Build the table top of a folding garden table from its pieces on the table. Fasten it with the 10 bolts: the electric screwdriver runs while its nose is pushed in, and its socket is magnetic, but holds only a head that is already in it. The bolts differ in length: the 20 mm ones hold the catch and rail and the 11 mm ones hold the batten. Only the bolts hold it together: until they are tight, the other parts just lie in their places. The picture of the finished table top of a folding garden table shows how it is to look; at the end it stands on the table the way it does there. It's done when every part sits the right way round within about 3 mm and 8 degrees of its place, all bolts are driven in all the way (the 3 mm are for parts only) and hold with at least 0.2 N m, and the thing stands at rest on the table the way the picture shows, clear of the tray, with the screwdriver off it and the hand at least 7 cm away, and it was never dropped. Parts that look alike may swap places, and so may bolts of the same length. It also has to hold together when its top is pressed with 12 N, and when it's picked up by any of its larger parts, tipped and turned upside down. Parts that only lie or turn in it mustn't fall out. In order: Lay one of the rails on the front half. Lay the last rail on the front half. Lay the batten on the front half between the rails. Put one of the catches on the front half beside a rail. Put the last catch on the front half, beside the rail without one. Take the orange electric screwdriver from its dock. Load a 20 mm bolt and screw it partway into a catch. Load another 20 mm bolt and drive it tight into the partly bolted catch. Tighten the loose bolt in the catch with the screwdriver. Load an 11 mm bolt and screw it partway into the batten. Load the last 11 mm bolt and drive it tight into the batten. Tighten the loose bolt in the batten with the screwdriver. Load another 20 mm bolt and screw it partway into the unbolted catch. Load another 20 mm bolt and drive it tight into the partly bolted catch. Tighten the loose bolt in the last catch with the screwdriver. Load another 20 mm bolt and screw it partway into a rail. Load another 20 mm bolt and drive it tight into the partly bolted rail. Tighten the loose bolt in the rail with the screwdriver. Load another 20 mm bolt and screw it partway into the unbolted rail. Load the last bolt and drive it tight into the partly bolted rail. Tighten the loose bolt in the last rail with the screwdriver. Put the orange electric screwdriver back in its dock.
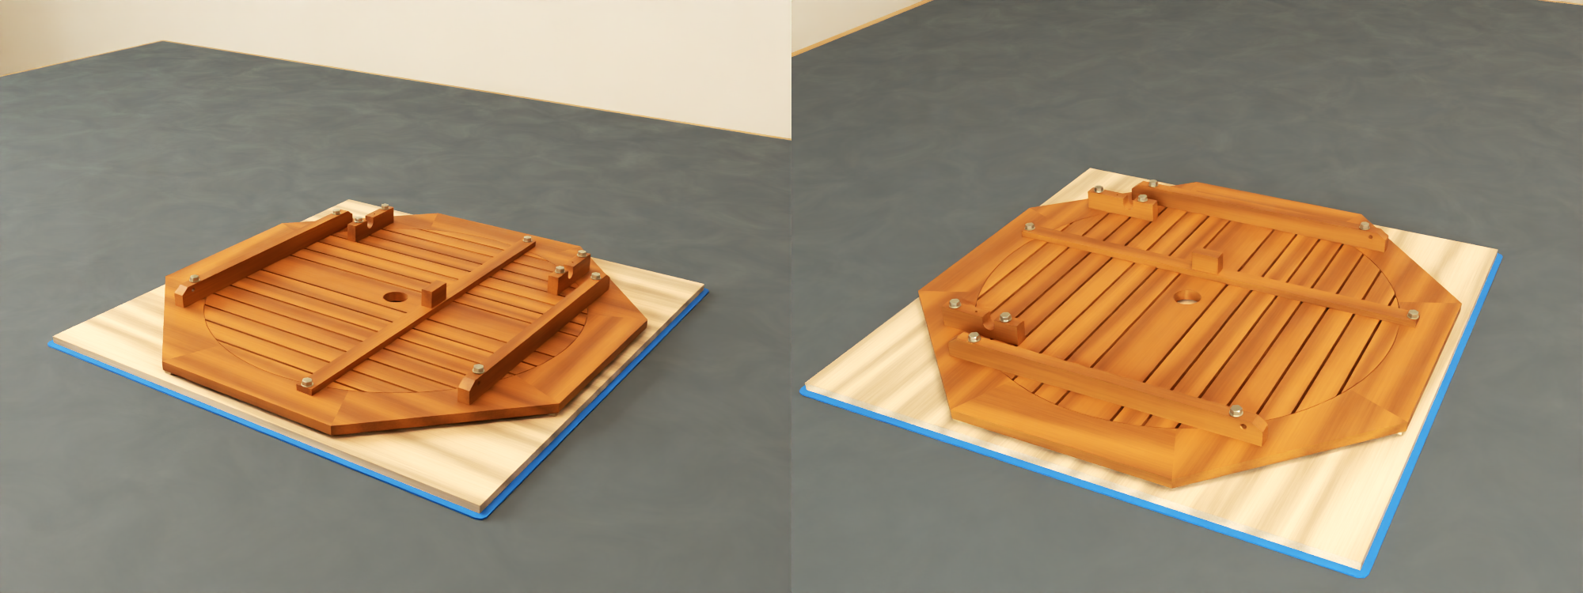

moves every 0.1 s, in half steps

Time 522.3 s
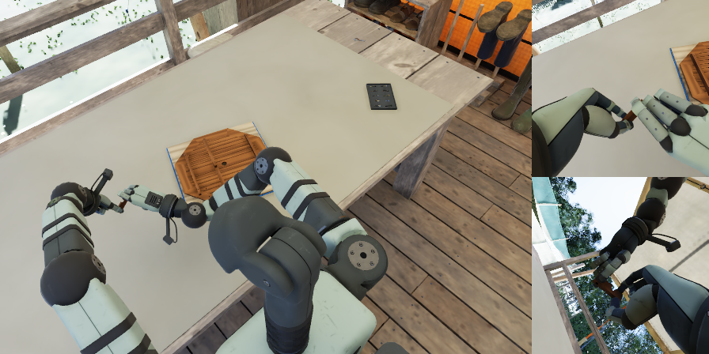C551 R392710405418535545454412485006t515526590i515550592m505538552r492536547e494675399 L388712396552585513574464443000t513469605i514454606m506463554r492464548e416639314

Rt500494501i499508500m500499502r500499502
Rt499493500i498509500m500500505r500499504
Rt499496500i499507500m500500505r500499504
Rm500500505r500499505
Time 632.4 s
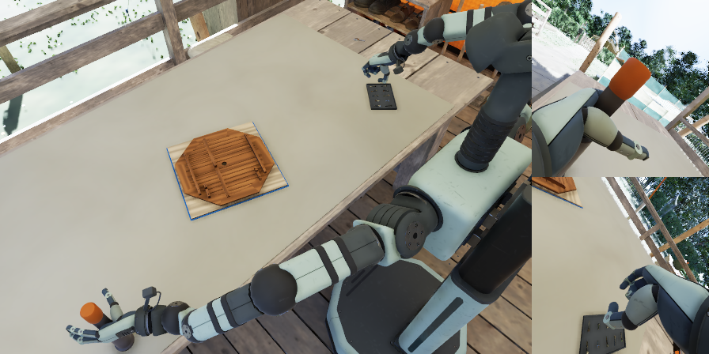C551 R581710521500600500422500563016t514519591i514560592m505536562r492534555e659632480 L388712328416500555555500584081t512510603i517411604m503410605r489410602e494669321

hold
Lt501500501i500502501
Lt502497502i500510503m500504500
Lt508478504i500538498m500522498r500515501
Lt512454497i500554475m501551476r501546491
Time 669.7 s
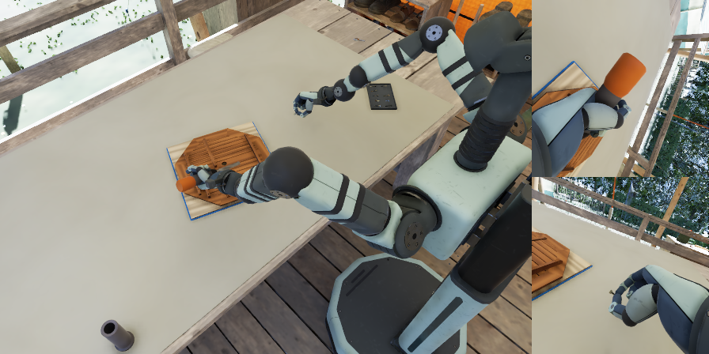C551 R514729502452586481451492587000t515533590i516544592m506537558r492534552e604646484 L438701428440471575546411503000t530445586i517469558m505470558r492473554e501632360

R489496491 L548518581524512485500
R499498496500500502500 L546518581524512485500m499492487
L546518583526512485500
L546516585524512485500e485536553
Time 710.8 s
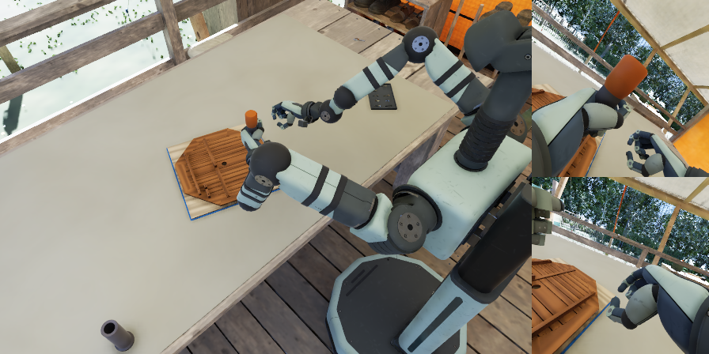C551 R496719482439579496451466580006t515526590i515552592m506537562r492534555e590644471 L485700463550497586586501450000t530445586i517469558m504470558r492473553e494651380

hold
hold
Li501492489
L504500501
L506502499m501491490e493510491
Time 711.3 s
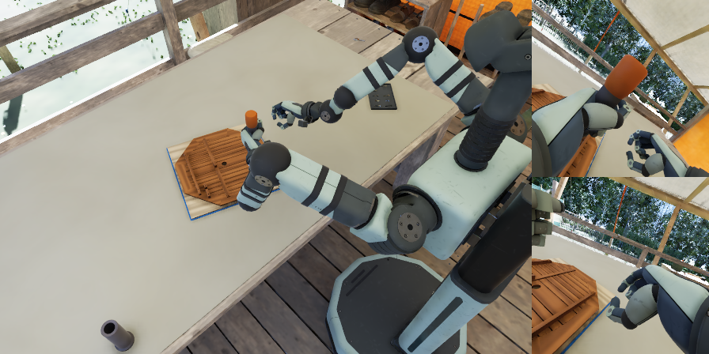C551 R496719482439579496451466580006t515526590i515552592m506537562r492534555e590644471 L485700463550497586586501450000t530445586i516469559m504470558r492473553e494651380

L508504499
L508504499r500490491e491512489
hold
Li502493488m500491489e494510487
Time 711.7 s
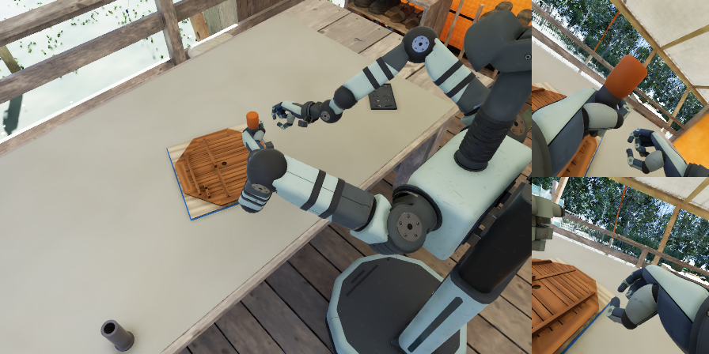C551 R496719482439579496451466580006t515526590i515552592m506537562r492534555e590644471 L486701463550497586586501450000t530445585i516469559m505470558r492473553e492653378

L504500501e494510485
hold
hold
L504498499t498497498
hold
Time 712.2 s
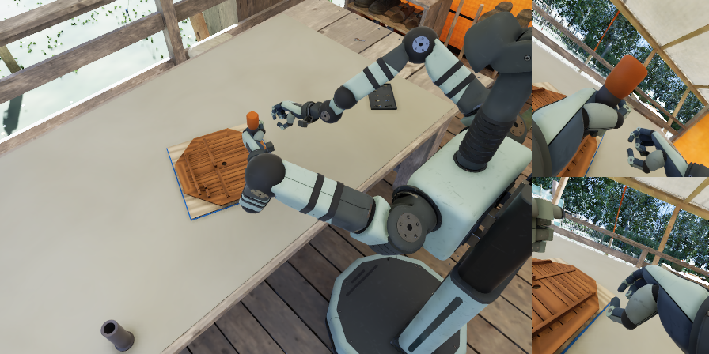C551 R496719482439579496451466580006t515526590i515552592m506537562r492534555e590645471 L486701463550497586586501450000t530445586i517469559m505470558r493473553e491654375

hold
hold
L504498499
L504498501r499489492
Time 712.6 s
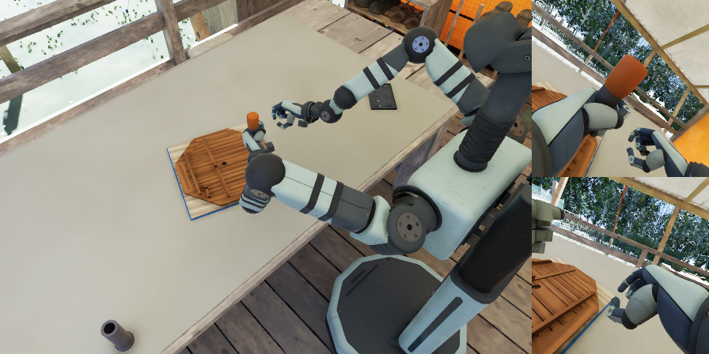C551 R496719482439579496451466580006t515526590i515552592m506537562r492534555e590645471 L486701463550497586586501450000t529445585i517469559m505470558r493473553e491654375

L504500501
hold
hold
hold
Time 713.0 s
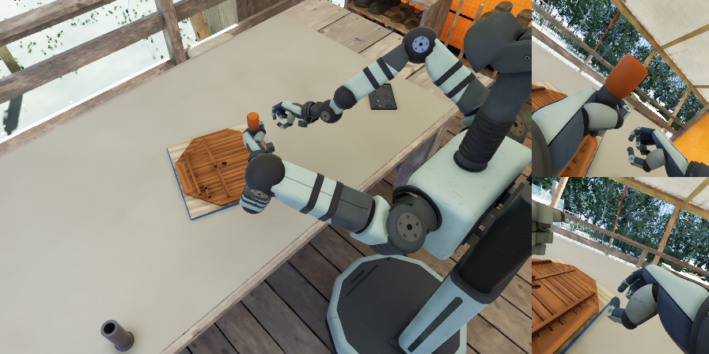C551 R496719482439579496451466580006t515526590i515552592m506537562r492534555e590645471 L486702463550497586586501450000t529445585i517469559m505470558r492473553e491654376

Lt499496498
Lm500491488
hold
hold
hold
hold
Lr499490492
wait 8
Lt499496497
hold
hold
hold
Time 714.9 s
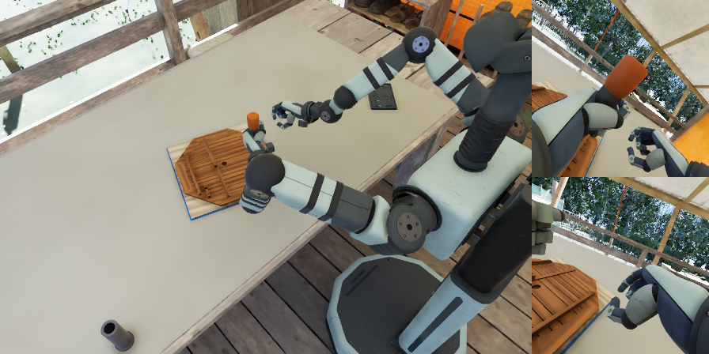C551 R496719482439579496451466580006t515526590i515552592m506537562r492534555e590645471 L486702463550497586586501450000t530445585i517469559m505470558r492473553e491654376

hold
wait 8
Lt499496498
L502498500
L504502499
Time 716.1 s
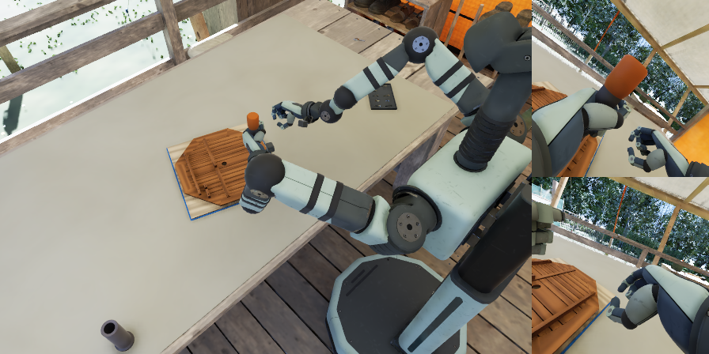C551 R496719482439579496451466580006t515526590i515552592m506537562r492534555e590645471 L486702463550497586586501450000t530445586i517469559m505470558r492473553e491654376

L504504499i501493487
L504506499
L502506500e493514495
L502504500
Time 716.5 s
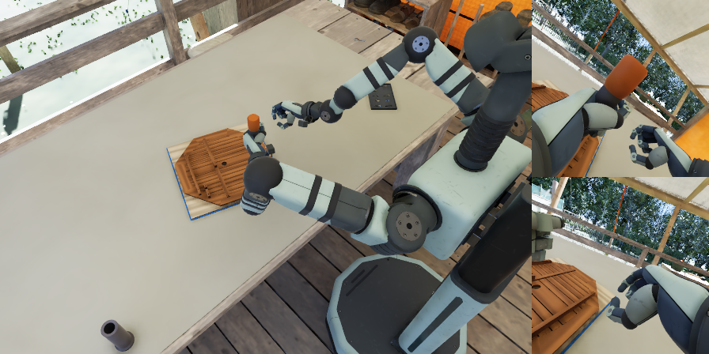C551 R496719482439579496451466580006t515526590i515552592m506537562r492534555e590644471 L486704463550497586586501450000t530445586i516469558m505470558r492473553e490656375

L502502498e493512489
L504500499
Li502493488
L504498501
